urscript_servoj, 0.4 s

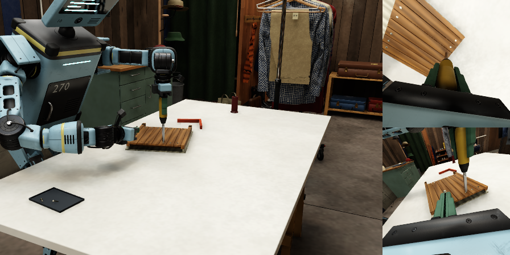R joints 69 38 -57 90 134 -51 96, 505 -49 873, -3 99 -16, 100 3 0, 2. L joints 117 16 -85 76 88 -95 -75, 572 60 940, 0 0 -100, 70 -71 0, 34. Torso joints 395. Base. Camera 1361 -1259 1328, -43 86 -29, 89 45 2
servoj([1.2123, 0.6649, -0.9916, 1.5676, 2.3334, -0.8865, 1.6689]) # right
rq_move(251) # right
servoj([2.0393, 0.2705, -1.4773, 1.3279, 1.5386, -1.6519, -1.3122]) # left
rq_move(176) # left
set_torso([0.395])
set_base([0.000, 0.000, 0.0000])

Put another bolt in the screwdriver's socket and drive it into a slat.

servoj([1.2112, 0.6650, -0.9915, 1.5674, 2.3334, -0.8864, 1.6678]) # right
rq_move(254) # right
servoj([2.0427, 0.2699, -1.4749, 1.3260, 1.5423, -1.6569, -1.3118]) # left
rq_move(198) # left
set_base([0.000, 0.000, 0.0001])
